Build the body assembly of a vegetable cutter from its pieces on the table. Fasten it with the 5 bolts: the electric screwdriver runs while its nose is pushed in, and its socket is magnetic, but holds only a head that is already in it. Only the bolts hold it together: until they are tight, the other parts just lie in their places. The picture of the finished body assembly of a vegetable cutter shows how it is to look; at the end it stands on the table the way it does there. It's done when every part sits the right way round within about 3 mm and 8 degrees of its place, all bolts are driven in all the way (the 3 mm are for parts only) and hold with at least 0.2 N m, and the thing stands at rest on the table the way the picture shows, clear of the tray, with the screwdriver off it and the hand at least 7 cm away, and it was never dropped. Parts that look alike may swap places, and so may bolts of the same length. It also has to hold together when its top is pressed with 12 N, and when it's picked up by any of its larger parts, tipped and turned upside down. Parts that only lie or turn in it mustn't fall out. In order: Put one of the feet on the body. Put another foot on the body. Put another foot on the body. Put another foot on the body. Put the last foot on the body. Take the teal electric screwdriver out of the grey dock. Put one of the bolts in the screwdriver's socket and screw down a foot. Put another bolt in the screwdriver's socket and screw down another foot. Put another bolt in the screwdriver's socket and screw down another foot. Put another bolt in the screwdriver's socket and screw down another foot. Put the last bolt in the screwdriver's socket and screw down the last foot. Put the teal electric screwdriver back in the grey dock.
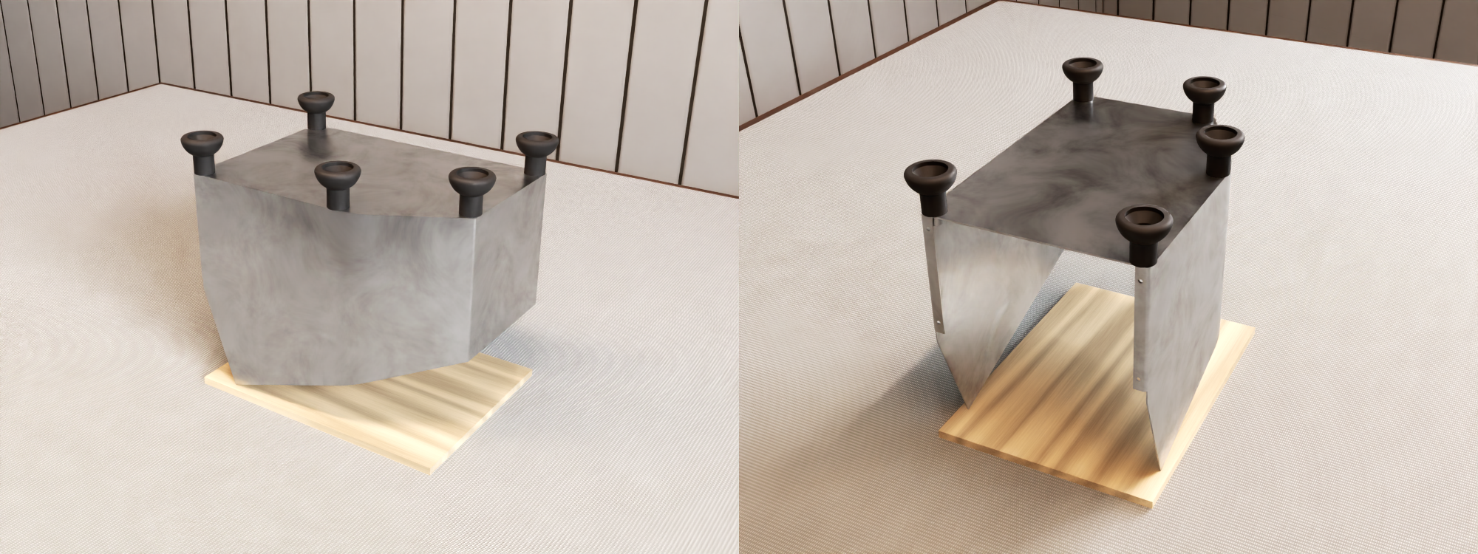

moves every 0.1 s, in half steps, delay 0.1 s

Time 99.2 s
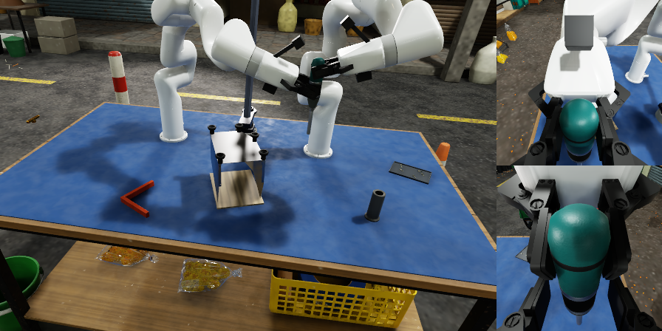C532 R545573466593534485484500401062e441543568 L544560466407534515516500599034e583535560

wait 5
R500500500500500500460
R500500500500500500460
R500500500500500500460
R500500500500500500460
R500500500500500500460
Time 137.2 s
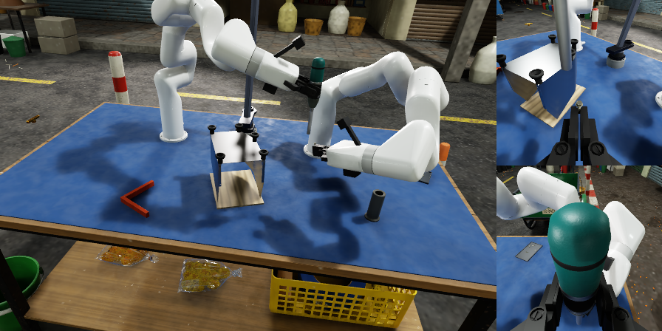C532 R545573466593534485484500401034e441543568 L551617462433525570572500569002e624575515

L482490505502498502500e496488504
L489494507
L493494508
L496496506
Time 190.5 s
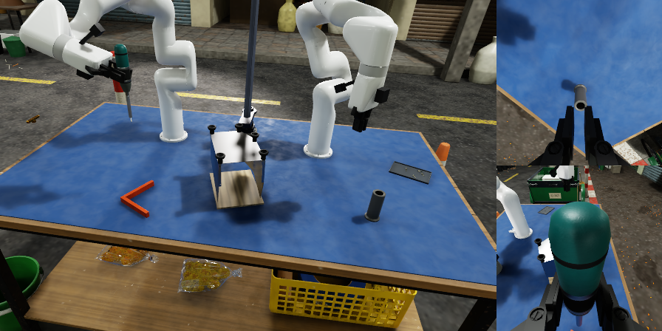C532 R409574487593535485484500401034e409536582 L586604478500600500576500565011e561540582

hold
hold
hold
hold
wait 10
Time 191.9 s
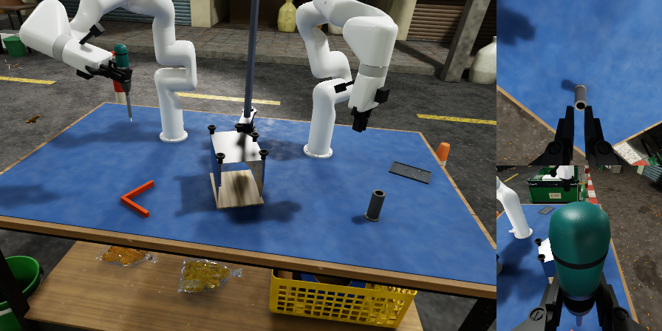C532 R409574487593535485484500401034e409536582 L586604478500600500576500565011e561540582

hold
hold
hold
hold
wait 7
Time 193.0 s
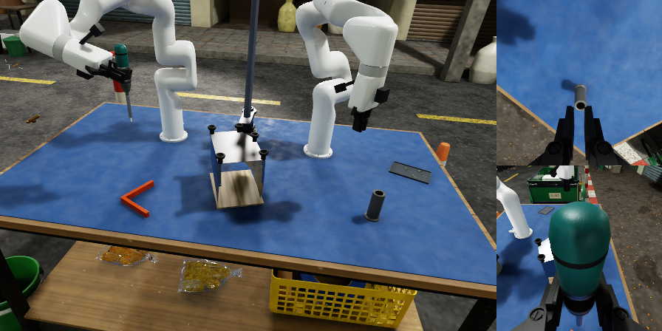C532 R409574487593535485484500401034e409536582 L586604478500600500576500565011e561540582

hold
hold
hold
hold
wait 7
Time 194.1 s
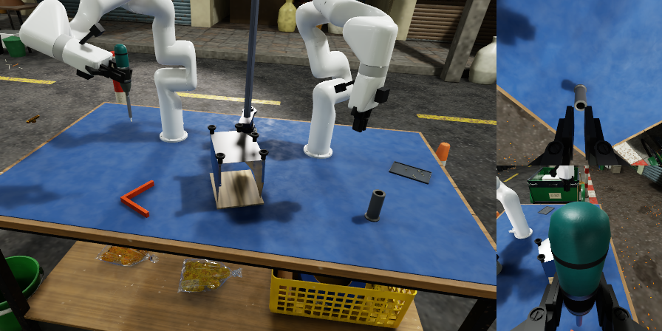C532 R409574487593535485484500401034e409536582 L586604478500600500576500565011e561540582

hold
hold
hold
hold
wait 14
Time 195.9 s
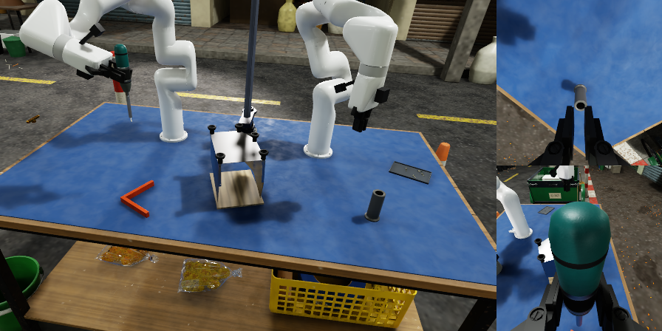C532 R409574487593535485484500401034e409536582 L586604478500600500576500565011e561540582

hold
hold
hold
hold
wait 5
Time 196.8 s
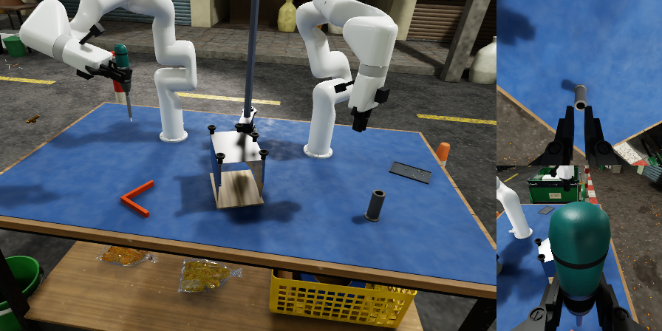C532 R409574487593535485484500401034e409536582 L586604478500600500576500565011e561540582

hold
hold
hold
hold
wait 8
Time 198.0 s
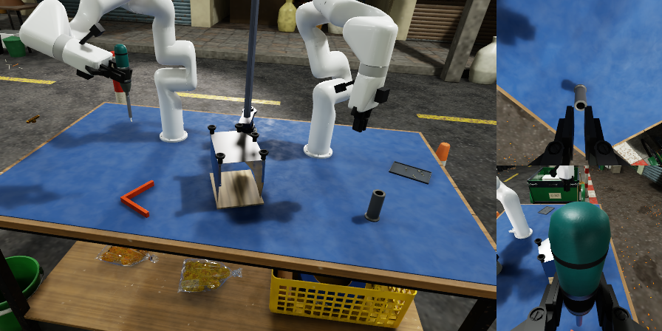C532 R409574487593535485484500401034e409536582 L586604478500600500576500565011e561540582

hold
hold
hold
hold
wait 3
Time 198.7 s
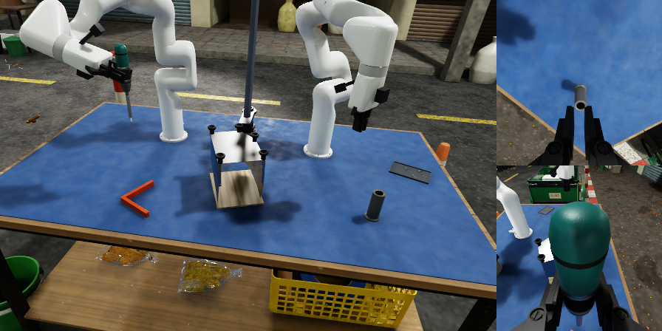C532 R409574487593535485484500401034e409536582 L586604478500600500576500565011e561540582

hold
hold
hold
hold
hold
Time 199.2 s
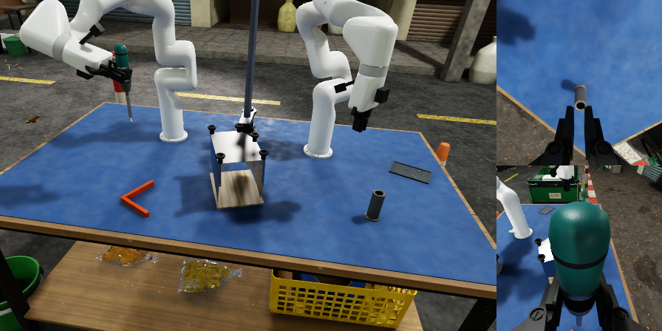C532 R409574487593535485484500401034e409536582 L586604478500600500576500565011e561540582

hold
hold
hold
hold
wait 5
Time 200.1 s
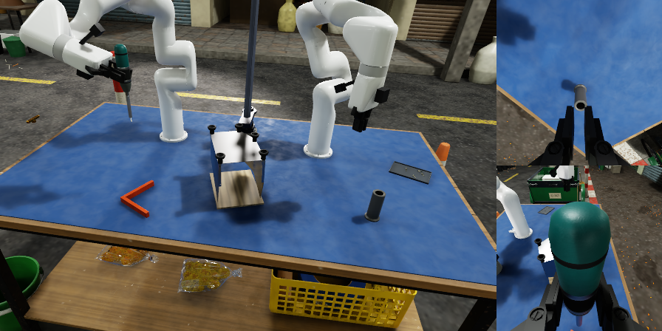C532 R409574487593535485484500401034e409536582 L586604478500600500576500565011e561540582

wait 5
R506498498 L508502497500496500500
R518498497 L527508488500492500500e513492485
R532498496 L543512483500478500500
R542496495 L554516480500456500500
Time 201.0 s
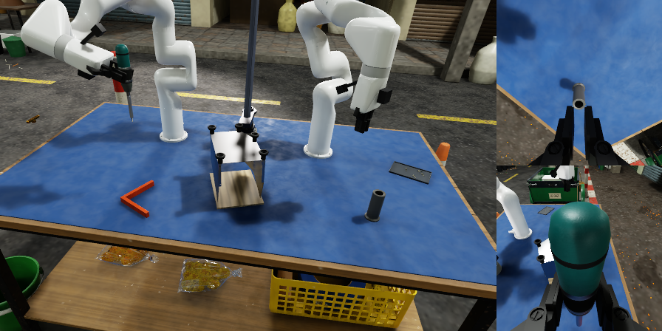C532 R411574487593534485484500401034e409536583 L589605477500600500574500568011e562539580

R553496492 L560518478500440500500
R567496491 L561522483500434500500
R571498491e491500533 L560518480498432500500
R571498491 L559518484498430500500
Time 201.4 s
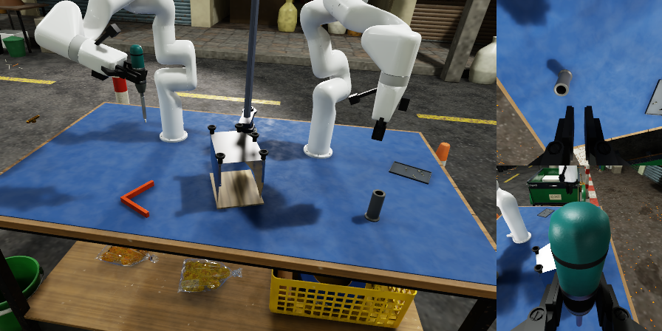C532 R423574485593534486484500401034e409536589 L601609473499600501540500592011e565537572

R571500489 L563520487500428500500
R575500490 L561518491500428500500
R575500490 L561520495500430500500
R575498488 L559518494498430498500
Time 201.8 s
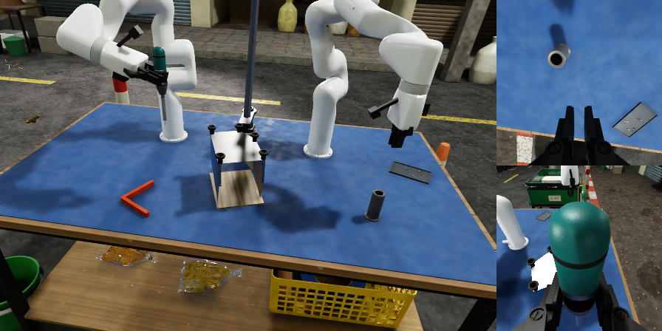C532 R439574483593535486484500401034e408536593 L614613470498600501487499599011e569536564

R573498487 L558520498498430498500
R575498490 L560520504500430500500
R573498489 L557522510500432500500
R573498489 L553522512500430500500e525500492
